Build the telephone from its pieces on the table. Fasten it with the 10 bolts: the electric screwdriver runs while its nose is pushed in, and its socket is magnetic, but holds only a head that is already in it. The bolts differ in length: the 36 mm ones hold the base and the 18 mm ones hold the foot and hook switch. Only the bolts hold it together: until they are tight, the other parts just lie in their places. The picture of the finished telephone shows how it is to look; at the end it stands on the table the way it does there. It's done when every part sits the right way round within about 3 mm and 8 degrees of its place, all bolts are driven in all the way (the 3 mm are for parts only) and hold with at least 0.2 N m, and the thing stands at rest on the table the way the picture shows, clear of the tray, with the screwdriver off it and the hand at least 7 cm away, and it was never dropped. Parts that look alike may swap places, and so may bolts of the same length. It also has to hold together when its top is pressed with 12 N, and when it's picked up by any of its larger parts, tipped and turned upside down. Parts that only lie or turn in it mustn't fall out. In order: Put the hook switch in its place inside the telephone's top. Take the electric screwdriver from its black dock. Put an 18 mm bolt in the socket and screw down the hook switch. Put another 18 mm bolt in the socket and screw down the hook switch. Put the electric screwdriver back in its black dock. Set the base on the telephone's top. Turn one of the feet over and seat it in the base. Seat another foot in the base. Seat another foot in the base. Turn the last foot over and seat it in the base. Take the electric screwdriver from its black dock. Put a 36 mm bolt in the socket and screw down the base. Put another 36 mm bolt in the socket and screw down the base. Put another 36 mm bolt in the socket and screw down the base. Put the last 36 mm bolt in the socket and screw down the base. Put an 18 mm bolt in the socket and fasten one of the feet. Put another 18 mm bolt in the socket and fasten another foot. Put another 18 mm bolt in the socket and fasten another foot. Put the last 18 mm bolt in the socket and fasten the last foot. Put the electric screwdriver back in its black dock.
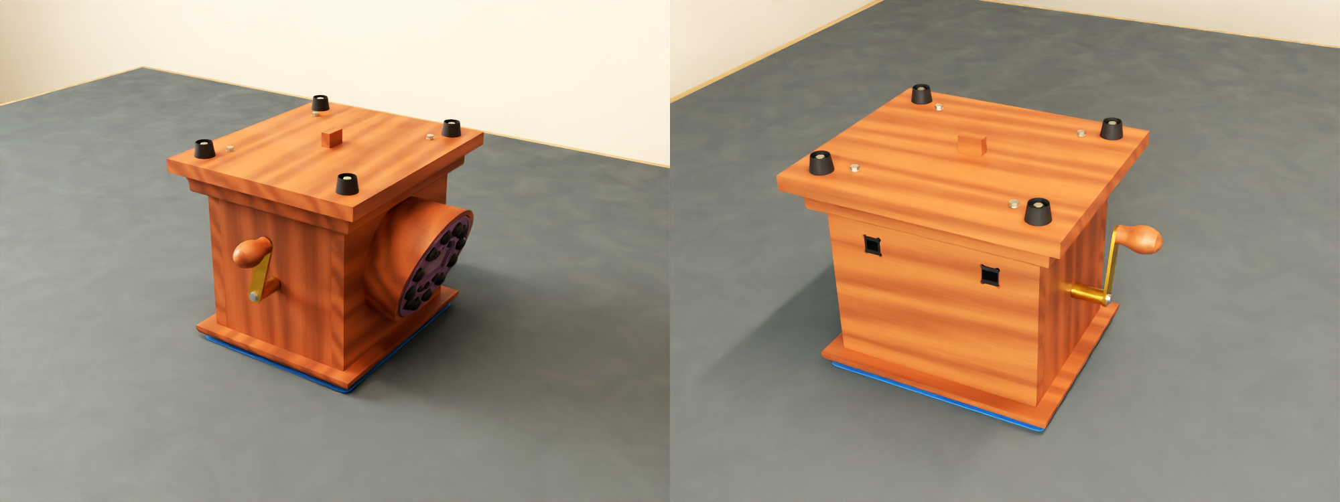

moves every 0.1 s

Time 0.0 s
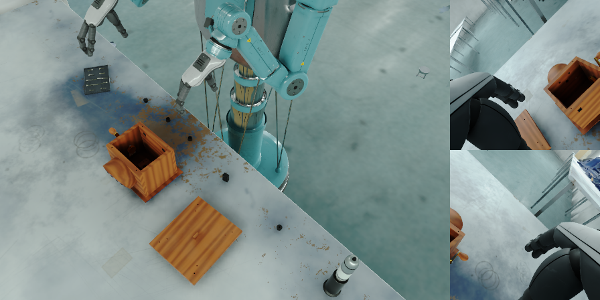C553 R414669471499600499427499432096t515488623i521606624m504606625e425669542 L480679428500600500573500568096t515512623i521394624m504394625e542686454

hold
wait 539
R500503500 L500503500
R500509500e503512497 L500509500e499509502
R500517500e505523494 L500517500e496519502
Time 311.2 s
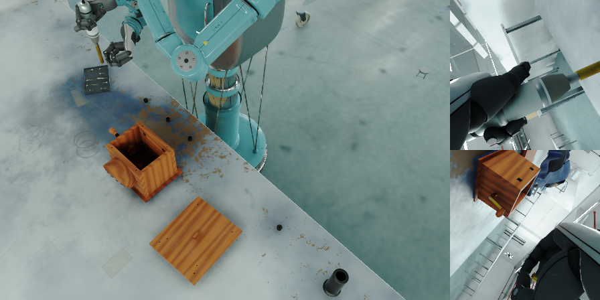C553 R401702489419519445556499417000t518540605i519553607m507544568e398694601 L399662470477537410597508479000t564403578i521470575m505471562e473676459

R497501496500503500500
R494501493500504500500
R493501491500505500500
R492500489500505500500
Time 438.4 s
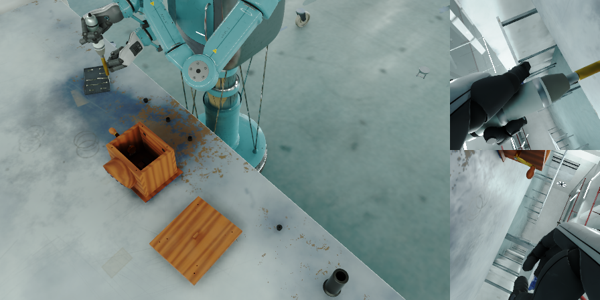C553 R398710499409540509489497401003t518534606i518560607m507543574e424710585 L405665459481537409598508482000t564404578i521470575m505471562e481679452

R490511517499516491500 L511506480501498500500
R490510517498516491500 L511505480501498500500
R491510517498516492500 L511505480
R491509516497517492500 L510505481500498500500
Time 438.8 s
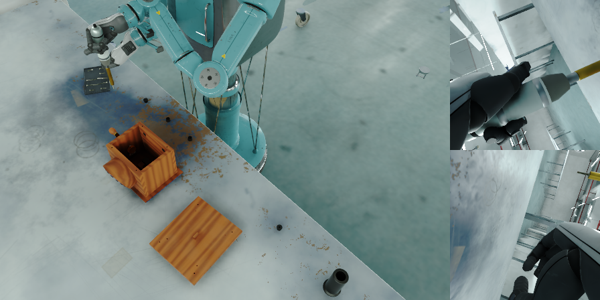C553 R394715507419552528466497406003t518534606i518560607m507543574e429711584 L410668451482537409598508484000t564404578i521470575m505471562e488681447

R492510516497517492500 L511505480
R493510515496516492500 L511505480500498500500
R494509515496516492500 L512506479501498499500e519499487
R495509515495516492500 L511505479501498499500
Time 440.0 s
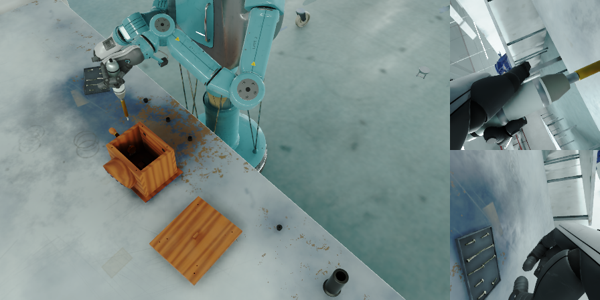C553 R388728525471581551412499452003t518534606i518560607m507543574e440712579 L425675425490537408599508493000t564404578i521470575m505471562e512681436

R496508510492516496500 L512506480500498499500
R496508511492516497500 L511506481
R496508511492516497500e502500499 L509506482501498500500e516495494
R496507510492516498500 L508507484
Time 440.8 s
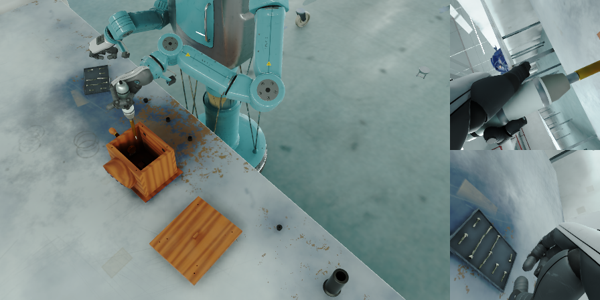C553 R386734532499593536400500497003t518534606i518560607m507543574e442712577 L432682413493537407600507496000t564404578i521470575m505471562e525679434

R494506509491516500500e497501503 L502513498
R495507508491516500500 L500513500
R494506508491516501500 L500514500
R495506507491516502500e502500502 L500514500
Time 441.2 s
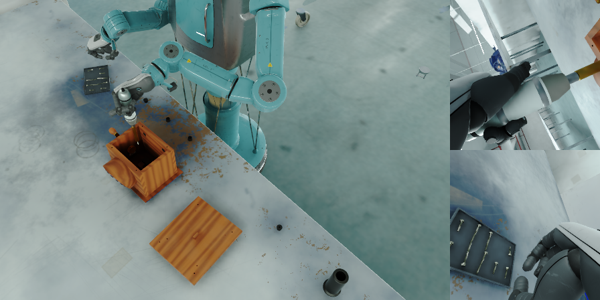C553 R384737535505597525401501517003t518534606i518560607m507543574e443712578 L432687413493537407600507496000t564404578i521470575m505471562e527681435

R495505508492517503500e496500506 L500513500
R493505508492516503500 L500513501
R492505508492516503500e501500501 L500512501
R493505508492516503500e501500502 L500510500
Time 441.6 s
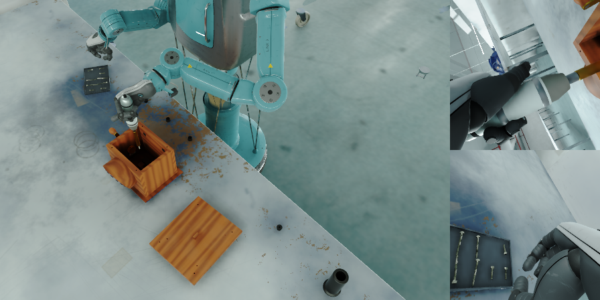C553 R381739538505599509410501543003t518534606i518560607m507543574e442712579 L432693413493537407600507496000t564404578i521470575m505471562e528683436

R493506508492515504500e497500506 L500508500
R493508507493514504500 L500507501
R494512505495511503500e501500503 L500506501
R497517502497507502500 L500504500
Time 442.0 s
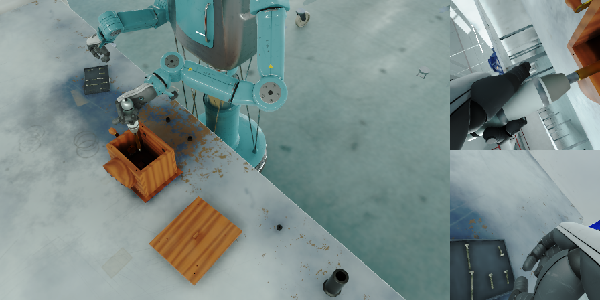C553 R378744540502600500419501558003t518534606i518560607m507543574e442712581 L432696413493537407600507496000t564404578i521470575m505471562e529684437

R498518502 L500502500
R500514501499501500500 L500501501
R500508500 L500501500
hold
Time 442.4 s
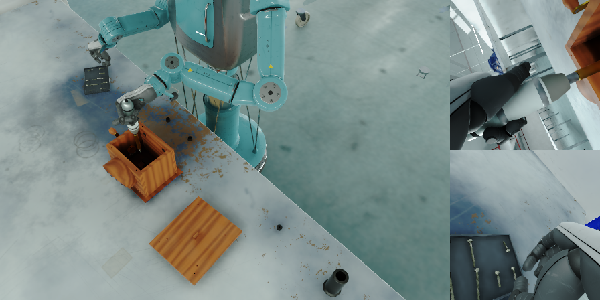C553 R377749540501600498420502560003t518534606i518560607m507543574e444712581 L432697413493537407600507496000t564404578i521470575m505471562e529684437

R500501500
hold
hold
hold
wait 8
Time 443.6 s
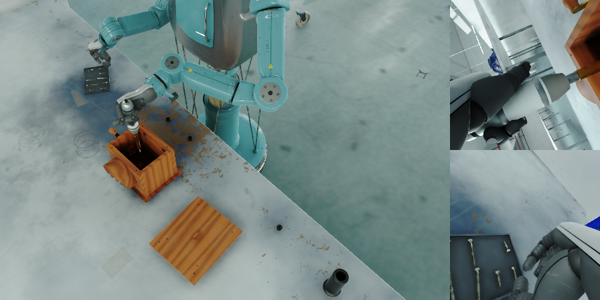C553 R377749540501600498420502560003t518534606i518560607m507543574e444712581 L432697413493537407600507496000t564404578i521470575m505471562e529684437

hold
hold
hold
hold
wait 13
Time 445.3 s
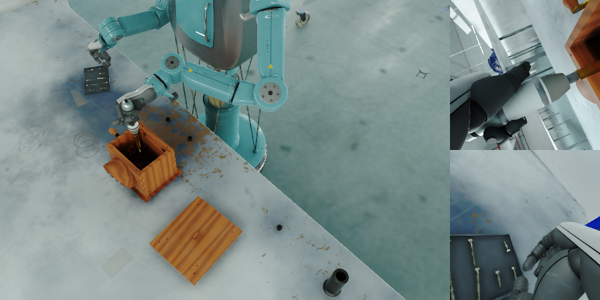C553 R377749540501600498420502560003t518534606i518560607m507543574e444712581 L432697413493537407600507496000t564404578i521470575m505471562e529684437

hold
hold
hold
hold
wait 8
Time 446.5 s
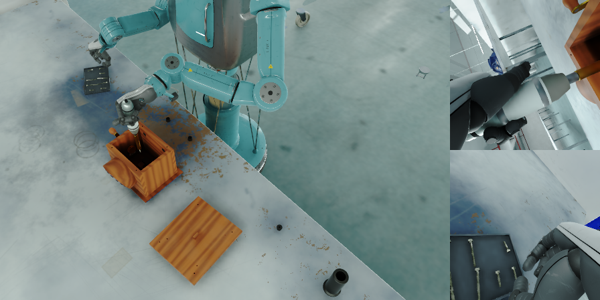C553 R377749540501600498420502560003t518534606i518560607m507543574e444712581 L432697413493537407600507496000t564404578i521470575m505471562e529684437

hold
hold
hold
hold
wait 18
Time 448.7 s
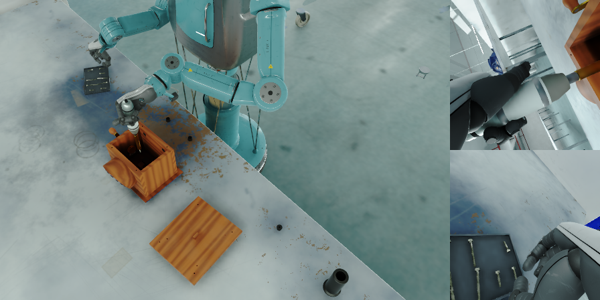C553 R377749540501600498420502560003t518534606i518560607m507543574e444712581 L432697413493537407600507496000t564404578i521470575m505471562e529684437

L500500501
L500501501
L500503501
L500504500
L500505500
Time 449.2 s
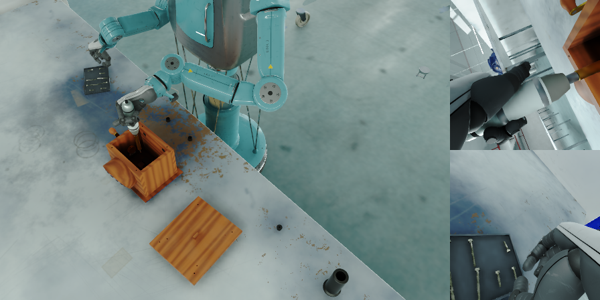C553 R377749540501600498420502560003t518534606i518560607m507543574e444712581 L432698413493537407600507496000t564404578i521470575m505471562e529685438

L500505500
L500505500
L500505500
L501505500
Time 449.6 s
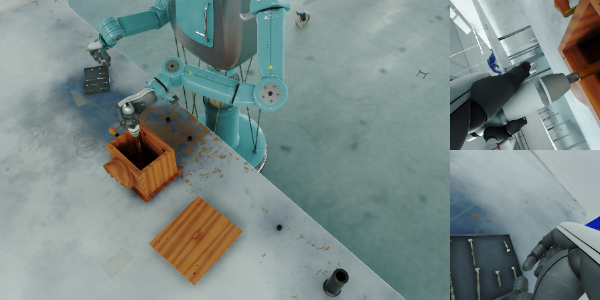C553 R377749540501600498420502560003t518534606i518560607m507543574e444712581 L432700413493537407600507496000t564404578i521470575m505471562e529686438

L501505500
L500505500
L500506501
L500506501
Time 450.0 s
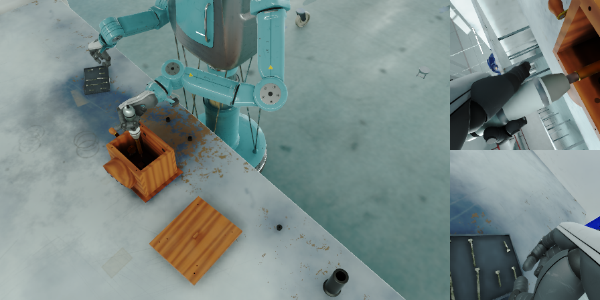C553 R377749540501600498420502560003t518534606i518560607m507543574e444712581 L432703413493537407600507496000t564404578i521470575m505471562e529687439

L500505500
L500505500
L500505500
L500505501
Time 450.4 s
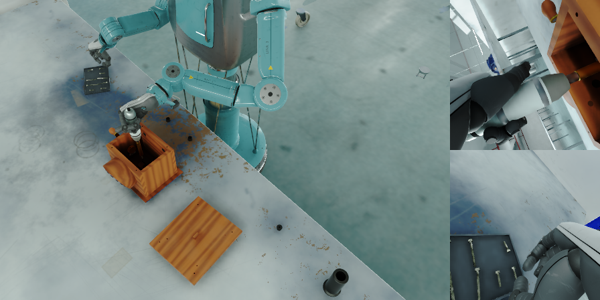C553 R377749540501600498420502560003t518534606i518560607m507543574e444712581 L432706413493537407600507496000t564404578i521470575m505471562e530687440

L500505501
L500504501
L500502500
L500502500e499498498
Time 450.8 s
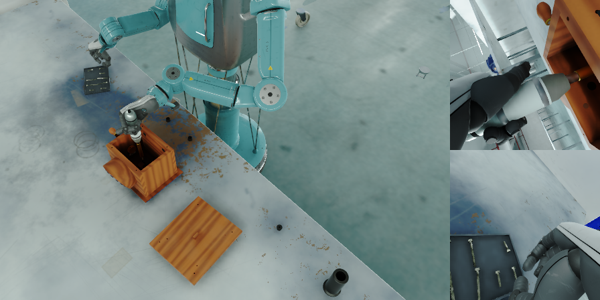C553 R377749540501600498420502560003t518534606i518560607m507543574e444712581 L432707413493537407600507496000t564404578i521470575m505471562e530688440

hold
L500501500
L500501500
L501502500
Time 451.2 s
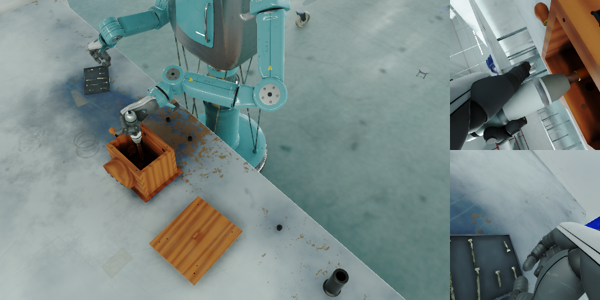C553 R377749540501600498420502560003t518534606i518560607m507543574e444713581 L432708413493537407600507496000t564404578i521470575m505471562e530688440

L501502500
L500503500
L500503500
L500503501
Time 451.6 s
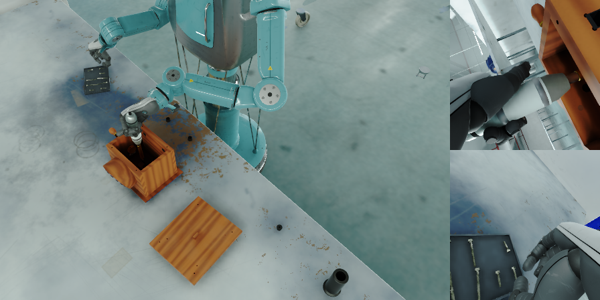C553 R377749540501600498420502560003t518534606i518560607m507543574e444713581 L432710413493537407600507496000t564404578i521470575m505471562e530688440

hold
L500501500
hold
hold
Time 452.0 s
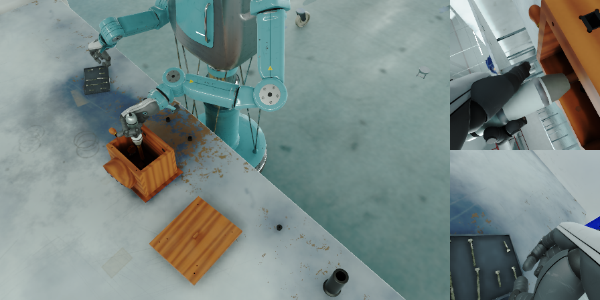C553 R377749540501600498420502560003t518534606i518560607m507543574e444713581 L432710413493537407600507496000t564404578i521470575m505471562e530688441

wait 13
L500500501
hold
L500502501
L500503500
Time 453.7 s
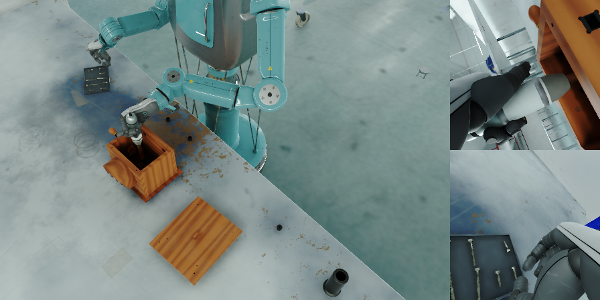C553 R377749540501600498420502560003t518534606i518560607m507543574e444713581 L432711413493537407600507496000t564404578i521470575m505471562e530688441

L500504500
L500506500
R500500500 L500507500
L501507500
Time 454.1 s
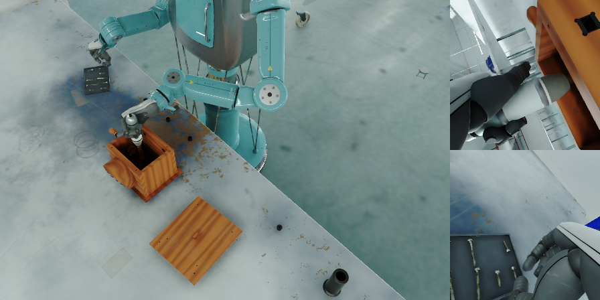C553 R377749540501600498420502560003t518534606i518560607m507543574e444712581 L432712413493537407600508496000t564404578i521470575m504471562e530689441

L501507501
hold
hold
hold
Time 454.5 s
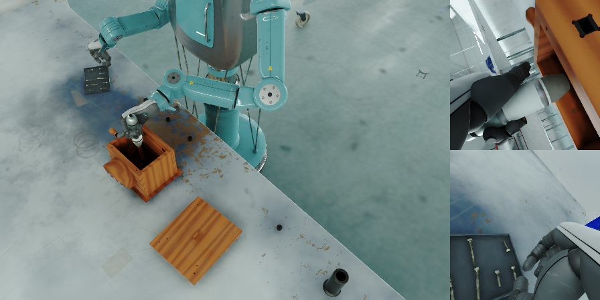C553 R378749540501600498420502560003t518534606i518560607m507543574e444713582 L432712413493537407600508496000t564404578i521470575m504471562e530689441

hold
L500506500
hold
hold
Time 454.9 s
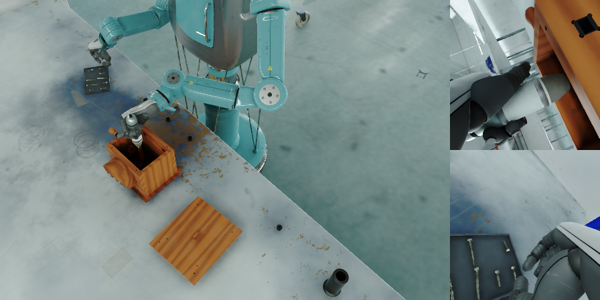C553 R378749540501600498420502560003t518534606i518560607m507543574e444713582 L432712413493537408600508496000t564404578i521470575m504471562e530689441

hold
hold
hold
hold
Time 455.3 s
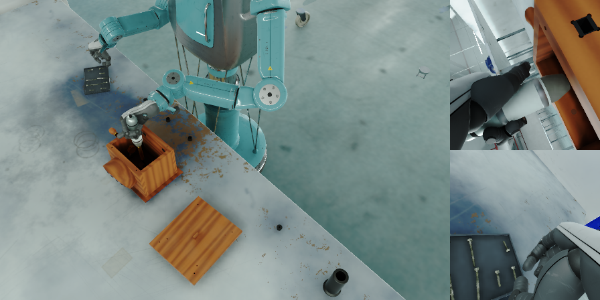C553 R378749540501600498420502560003t518534606i518560607m507543574e444713582 L432712413493537408600508496000t564404578i521470575m504471562e530689441

L501506501
hold
hold
hold
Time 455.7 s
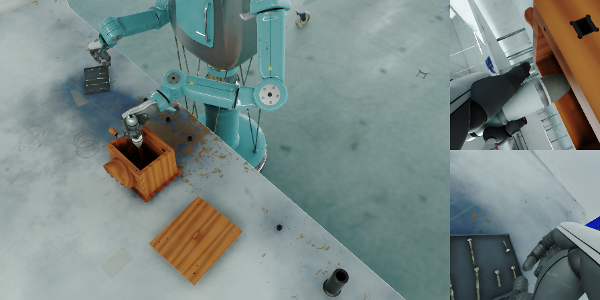C553 R378749540501600498420502560003t518534606i518560607m507543574e444713581 L432712413493537408600508496000t564404578i521470575m504471562e530689441

hold
hold
L501506500
hold
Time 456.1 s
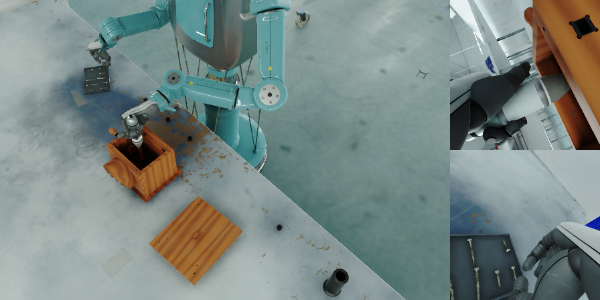C553 R378749540501600498420502560003t518534606i518560607m507543574e444713581 L432713413493537407600508496000t564404578i521470575m504471562e530689441

hold
hold
hold
hold
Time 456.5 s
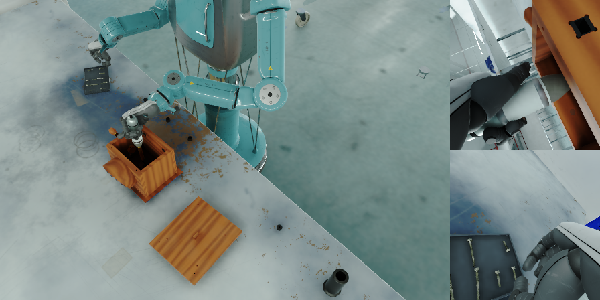C553 R378749540501600498420502560003t518534606i518560607m507543574e444713581 L432713413493538408600508496000t564404578i521470575m504471562e530689441

L500506500
hold
hold
hold
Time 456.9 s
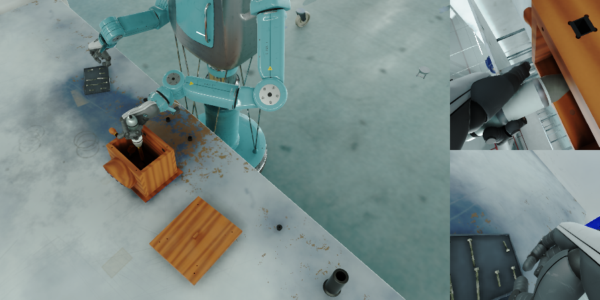C553 R378749540501600498420502560003t518534606i518560607m507543574e444713581 L432713413493538408600508496000t564404578i521470575m504471562e530689441

hold
L501506501
hold
hold
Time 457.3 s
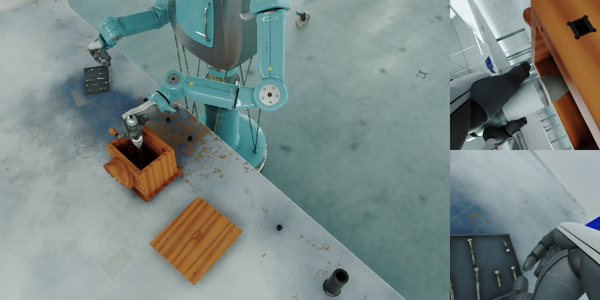C553 R378749540501600498420502560003t518534606i518560607m507543574e444713581 L432713413493538408600508496000t564404578i521470575m504471562e530689441

hold
hold
hold
L501506500
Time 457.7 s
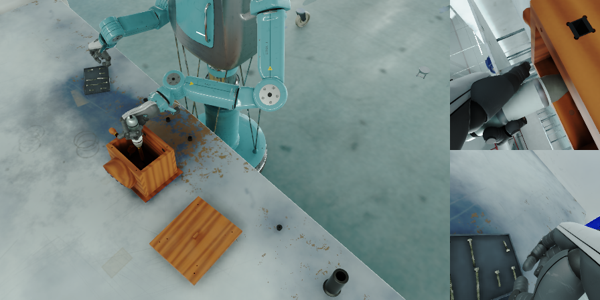C553 R378749540501600498420502560003t518534606i518560607m507543574e444713581 L432713413493537408600508496000t564404578i521470575m504471562e530689442

hold
hold
L500506501
hold
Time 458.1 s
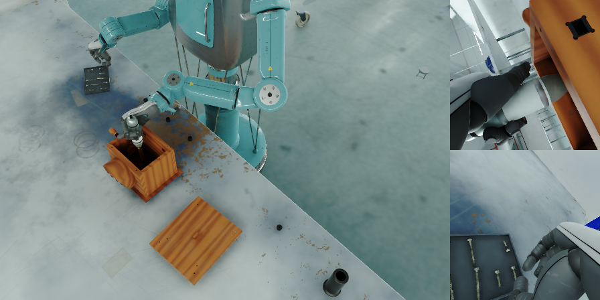C553 R378749540501600498420502560003t518534606i518560607m507543574e444713581 L432713413493538408600508496000t564404578i521470575m504471562e530689442

hold
L501506500
hold
hold
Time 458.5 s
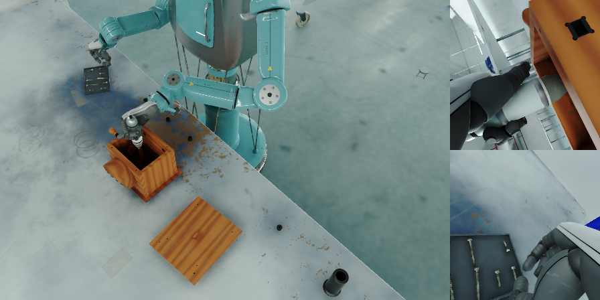C553 R378749540501600498420502560003t518534606i518560607m507543574e444713581 L432713413493537408600508496000t564404578i521470575m504471562e530689442

hold
L501506501
hold
hold
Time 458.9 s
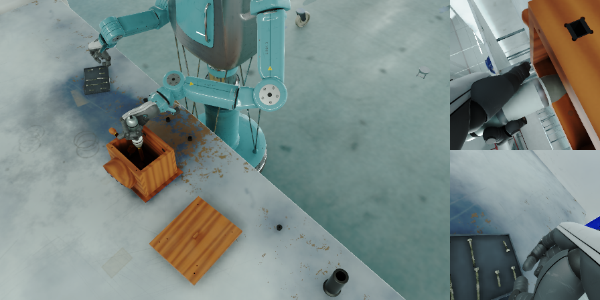C553 R378749540501600498420502560003t518534606i518560607m507543574e444713581 L432713413493537408600508496000t564404578i521470575m504471562e530689442

L501506500
hold
hold
hold
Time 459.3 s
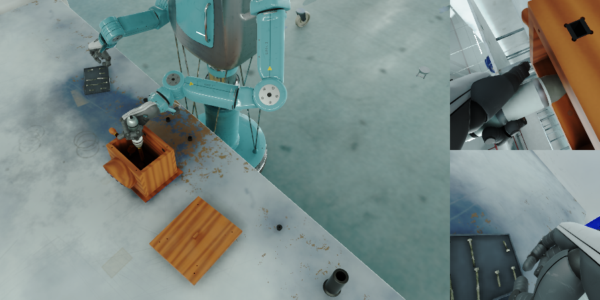C553 R378749540501600498420502560003t518534606i518560607m507543574e444713581 L432714413494538408600508496000t564403578i521471574m504471561e530689442

hold
hold
hold
hold
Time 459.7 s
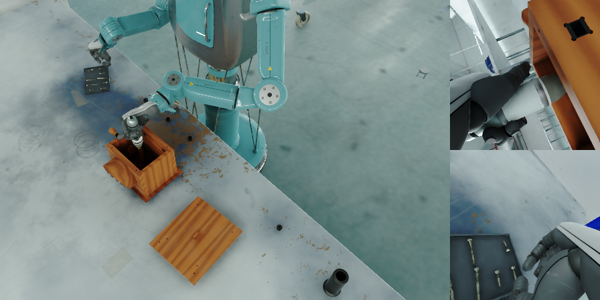C553 R378749540501600498420502560003t518534606i518560607m507543574e444713581 L432714413493538408600508496000t564403578i521470575m504471561e530689442

hold
hold
hold
hold
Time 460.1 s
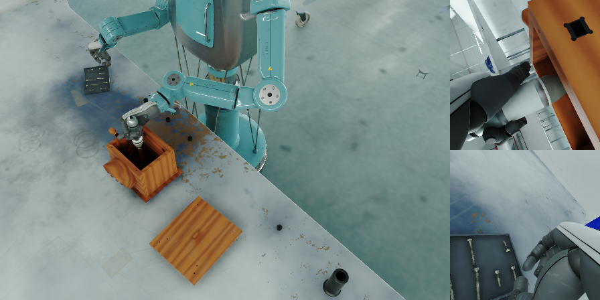C553 R378749540501600498420502560003t518534606i518560607m507543574e444713581 L432714413493538408600508496000t564403578i521470575m504471561e530689442

hold
hold
hold
hold
